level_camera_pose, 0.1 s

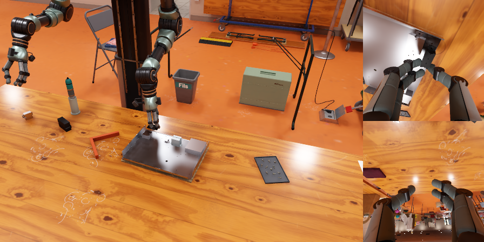R -704 575 1111, -18 82 -53, 94 0 -33, 33, tips 0 -26 145, 12 25 147, -12 25 147. L -103 766 1068, 15 98 -16, 10 14 98, 8, tips 0 17 146, 12 -11 147, -12 -4 145. Base. Camera 827, 1 57 82, 100 -2 0
R324644528482582447594500467033t500500500i500500500m500500500 L474692517515598484510514598008t500500500i500500500m500500500 B500500500

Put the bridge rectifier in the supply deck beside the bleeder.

R324644528482583447594500467033 L474692517515598484510514598000t500495498i500508497
